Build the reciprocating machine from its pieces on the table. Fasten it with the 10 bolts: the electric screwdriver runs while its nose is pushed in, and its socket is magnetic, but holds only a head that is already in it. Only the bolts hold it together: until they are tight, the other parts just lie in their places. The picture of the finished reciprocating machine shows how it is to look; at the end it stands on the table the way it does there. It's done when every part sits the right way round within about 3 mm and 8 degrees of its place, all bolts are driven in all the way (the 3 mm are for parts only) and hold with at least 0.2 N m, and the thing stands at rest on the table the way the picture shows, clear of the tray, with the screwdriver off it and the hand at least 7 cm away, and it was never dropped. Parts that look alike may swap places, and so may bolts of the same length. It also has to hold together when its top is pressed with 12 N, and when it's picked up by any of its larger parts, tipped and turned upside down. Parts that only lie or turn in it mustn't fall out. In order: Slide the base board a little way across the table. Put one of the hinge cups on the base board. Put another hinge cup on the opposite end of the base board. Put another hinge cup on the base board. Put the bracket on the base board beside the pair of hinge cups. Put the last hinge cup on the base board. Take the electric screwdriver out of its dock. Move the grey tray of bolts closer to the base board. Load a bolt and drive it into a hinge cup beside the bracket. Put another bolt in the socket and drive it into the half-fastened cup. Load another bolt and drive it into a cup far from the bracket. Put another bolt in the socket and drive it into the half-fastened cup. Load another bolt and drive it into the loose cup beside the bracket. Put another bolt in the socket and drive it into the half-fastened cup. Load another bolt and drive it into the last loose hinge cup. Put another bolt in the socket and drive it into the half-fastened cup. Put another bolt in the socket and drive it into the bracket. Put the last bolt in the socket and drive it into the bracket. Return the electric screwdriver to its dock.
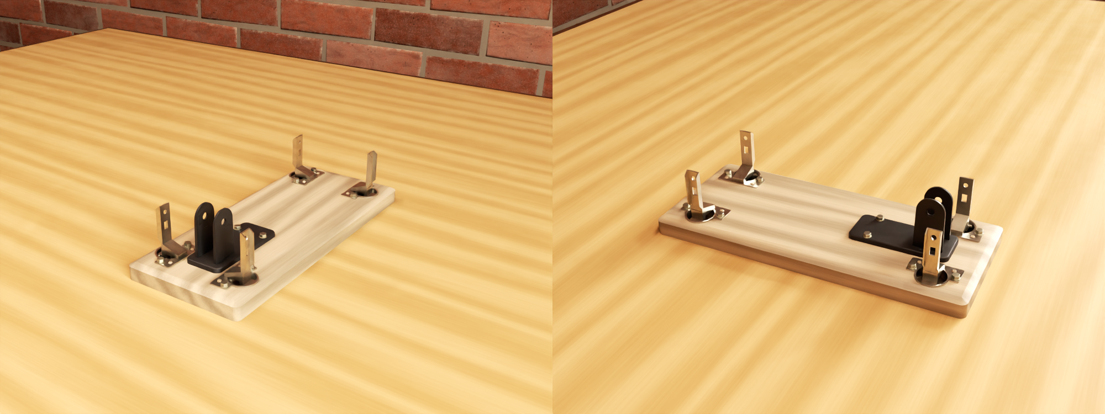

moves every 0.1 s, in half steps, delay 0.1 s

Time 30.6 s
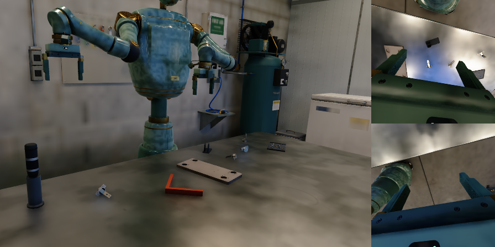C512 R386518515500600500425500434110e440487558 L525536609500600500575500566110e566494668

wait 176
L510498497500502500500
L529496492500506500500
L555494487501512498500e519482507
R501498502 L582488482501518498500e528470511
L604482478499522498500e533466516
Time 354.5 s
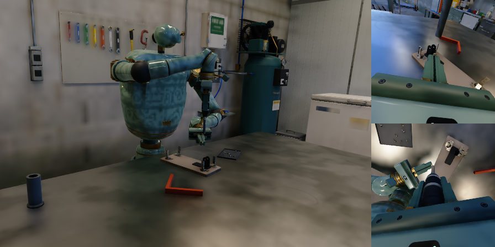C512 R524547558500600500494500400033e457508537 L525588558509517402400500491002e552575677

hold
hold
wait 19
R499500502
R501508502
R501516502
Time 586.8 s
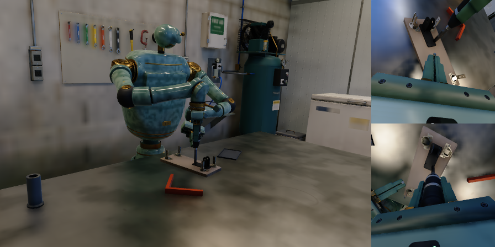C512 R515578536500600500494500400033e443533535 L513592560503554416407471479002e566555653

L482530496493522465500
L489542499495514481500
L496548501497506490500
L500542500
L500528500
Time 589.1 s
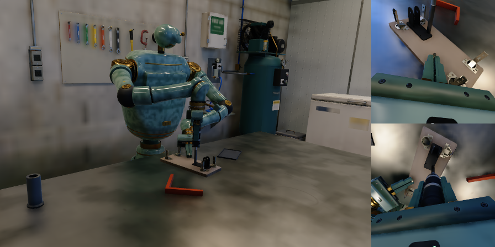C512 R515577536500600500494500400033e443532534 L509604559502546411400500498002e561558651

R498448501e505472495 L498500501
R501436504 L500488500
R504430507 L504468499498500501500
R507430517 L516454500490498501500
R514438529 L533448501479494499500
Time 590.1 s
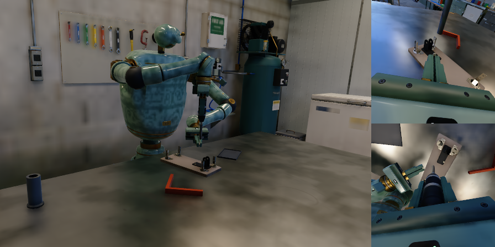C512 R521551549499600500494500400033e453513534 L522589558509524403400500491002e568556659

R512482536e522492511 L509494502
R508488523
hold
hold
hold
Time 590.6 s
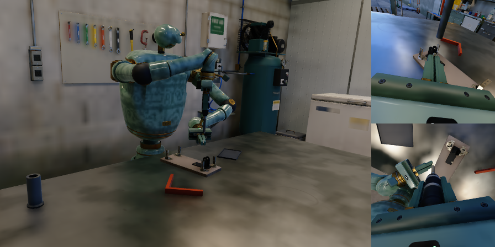C512 R525547558499600500494500400033e458509537 L525587558511516402401500489002e568557661

hold
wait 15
R499502502
R499512502
R499520502
R501526502
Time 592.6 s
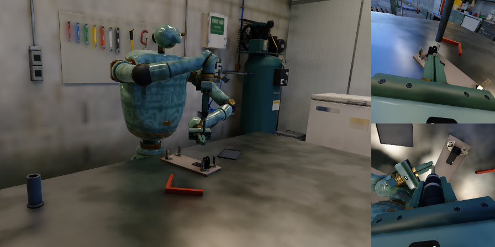C512 R525550558500600500494500400033e458511537 L525588558511516402401500489002e568557661

R501524502
R498516501
R496508501 L501498502
R498504501
R500506500
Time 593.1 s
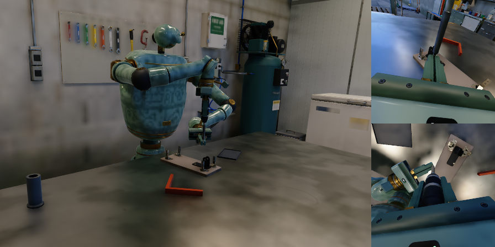C512 R524555558500600500494500400033e457515537 L525587558511516402401500489002e568557661

R500508500
R498508501
R498510501
R498512501
R498512501
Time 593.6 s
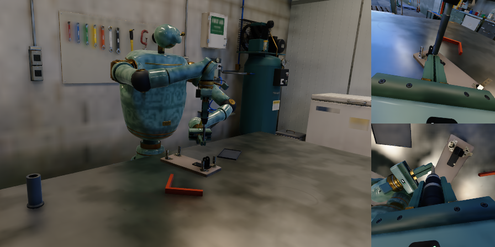C512 R525557558500600501494501400033e457516537 L525588558511517402401500489002e568557661

R498510501
hold
R498502501
R499498502
R499496502
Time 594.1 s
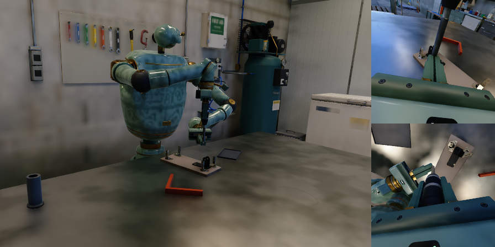C512 R525557558500600500494500400033e457517537 L525588558510517402401500489001e568557661

R499494502
R499494502
hold
hold
hold
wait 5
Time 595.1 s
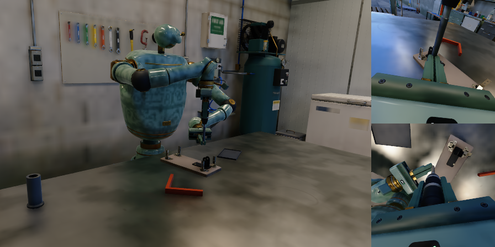C512 R525557558500600500494500400033e457516537 L525587558511516402401500489002e568557661

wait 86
L500500500500500500514
L500500500500500500510
hold
L498498501
R498496501
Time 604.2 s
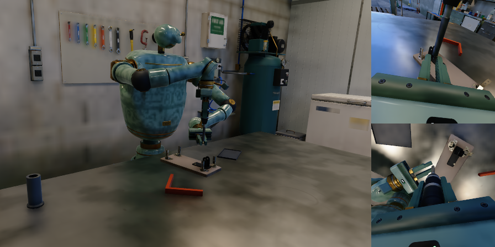C512 R525557558499600501494500400033e457516537 L525588558511516402401500489012e568557661

R498490501
R498484501 L499498502
R497478497 L498498509
R494478487 L496498516
R491488473 L495496520
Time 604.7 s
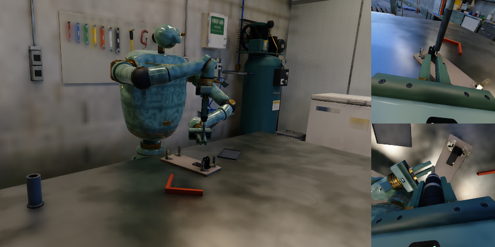C512 R524553557500600500494500400033e457514537 L525587559511516402401500489012e568557662

R487500460e481512493 L497494521
R484516448 L499496521
R481530445 L496498518
R483542453
R488546464
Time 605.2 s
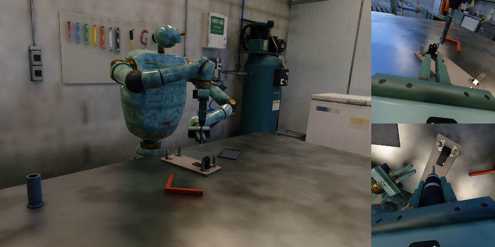C512 R520559544500600501494501400033e450520534 L524587564511516402401500489012e569558666

R493544481
R496538493
R498526499
R498514501
R498506501
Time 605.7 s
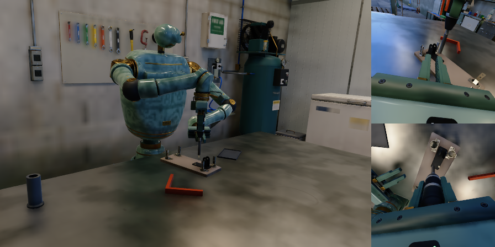C512 R519569541500600500494500400033e448526535 L524587564511516402401500489012e569558666

L501498502
hold
R499496502
hold
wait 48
R501500502
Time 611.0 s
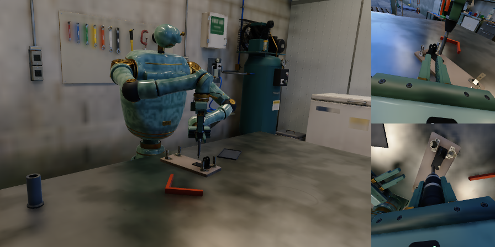C512 R519569541500600500494500400033e448527535 L524587564511516402401500489012e569558666

R501506502
R501512502
R501514502e501520504
R500512500
R500510500
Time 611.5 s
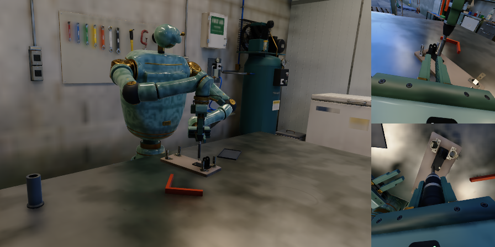C512 R519572541499600501494500400033e448529535 L524587565511516402401500489012e569558666

R501506502
R499504502
R499504502
R499504502
R501502502
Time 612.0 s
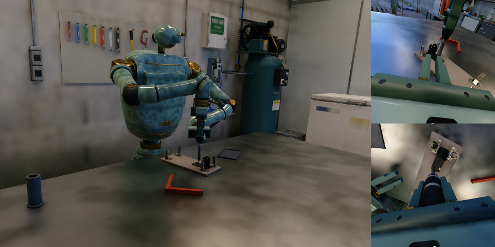C512 R519575541500600500494500400033e448531536 L524587564511516402401500489012e569558666

R500500500
R498500501
hold
L498498501
hold
hold
